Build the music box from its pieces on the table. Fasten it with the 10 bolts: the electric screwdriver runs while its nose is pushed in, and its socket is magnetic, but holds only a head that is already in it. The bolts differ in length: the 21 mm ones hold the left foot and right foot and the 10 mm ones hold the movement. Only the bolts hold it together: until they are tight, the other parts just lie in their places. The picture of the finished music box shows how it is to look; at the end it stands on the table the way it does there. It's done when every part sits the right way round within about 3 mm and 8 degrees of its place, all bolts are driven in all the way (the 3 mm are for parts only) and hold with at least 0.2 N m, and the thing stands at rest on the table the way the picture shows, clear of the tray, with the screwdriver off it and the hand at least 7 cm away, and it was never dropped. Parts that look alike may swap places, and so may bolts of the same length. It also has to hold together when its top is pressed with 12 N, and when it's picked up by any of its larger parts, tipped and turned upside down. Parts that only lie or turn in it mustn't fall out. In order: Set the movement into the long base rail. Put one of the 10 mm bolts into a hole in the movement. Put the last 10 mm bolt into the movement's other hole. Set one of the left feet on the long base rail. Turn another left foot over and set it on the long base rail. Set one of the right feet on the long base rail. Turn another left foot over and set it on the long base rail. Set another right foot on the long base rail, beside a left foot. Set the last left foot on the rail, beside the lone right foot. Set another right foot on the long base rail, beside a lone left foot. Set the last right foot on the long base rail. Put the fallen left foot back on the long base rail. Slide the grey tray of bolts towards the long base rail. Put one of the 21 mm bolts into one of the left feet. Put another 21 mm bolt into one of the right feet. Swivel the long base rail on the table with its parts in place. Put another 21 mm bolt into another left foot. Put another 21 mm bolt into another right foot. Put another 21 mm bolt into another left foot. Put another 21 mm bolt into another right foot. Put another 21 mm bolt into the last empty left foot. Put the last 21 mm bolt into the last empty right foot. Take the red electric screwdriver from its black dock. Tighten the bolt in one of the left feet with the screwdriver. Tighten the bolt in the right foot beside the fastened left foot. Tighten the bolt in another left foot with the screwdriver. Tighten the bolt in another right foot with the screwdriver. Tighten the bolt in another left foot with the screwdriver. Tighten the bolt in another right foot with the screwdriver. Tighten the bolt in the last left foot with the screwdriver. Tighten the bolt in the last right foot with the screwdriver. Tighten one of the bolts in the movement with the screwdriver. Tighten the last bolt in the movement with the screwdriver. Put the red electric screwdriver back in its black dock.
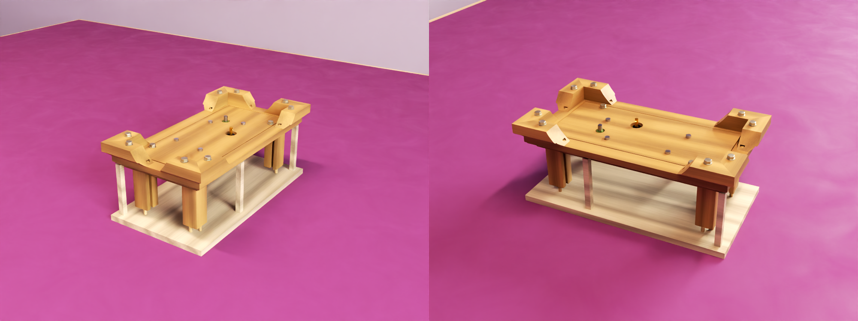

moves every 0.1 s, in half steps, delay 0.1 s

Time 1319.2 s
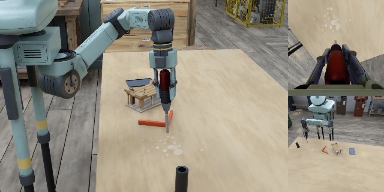C524 R516625523506599490594491466035e478586610

R507488399506530501500
R509486399506530501500e562484408
R510488402506530501500
R509492405506530501500
R511492408504530501500
